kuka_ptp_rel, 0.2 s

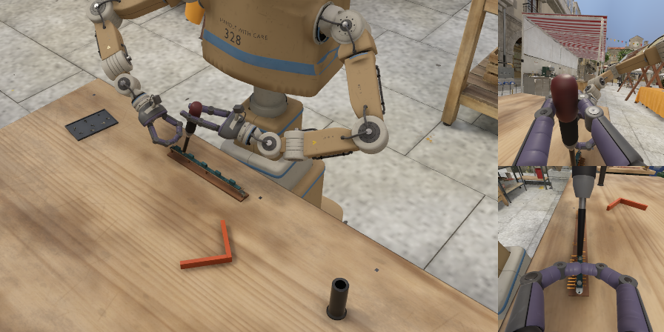R joints 63 54 -95 108 -19 12 142, 361 -103 57, 13 86 -50, 99 -14 1, 0, tips 0 -6 129, 0 5 130. L joints 45 39 -81 107 11 26 149, 355 -18 221, 14 -96 26, -99 -11 12, 16, tips 0 -6 151, 0 -38 157. Torso joints 442. Base. Camera 1352 844 1178, -61 -42 -67, -56 83 -1

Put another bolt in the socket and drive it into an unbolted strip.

R: PTP_REL {A1 0.05, A2 0.04, A3 0.03, A4 0.09, A5 -0.04, A6 -0.03, A7 0.05}
L: PTP_REL {A1 7.09, A2 -1.34, A3 -1.47, A4 5.72, A5 -5.64, A6 -12.56, A7 1.26}
L: GRIP(0.6)
L: SET_index({index_x 0.0, index_y -1.3, index_z 0.0})
